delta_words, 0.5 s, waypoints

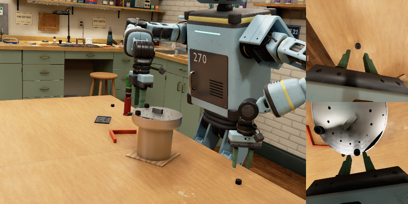R -28 340 1353, -1 100 0, 53 0 -85, 34. L 362 499 1201, 0 100 0, -100 0 -3, 40. Base. Camera 572, 2 24 97, 100 -8 0

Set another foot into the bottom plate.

L left 2 down 51 near 6
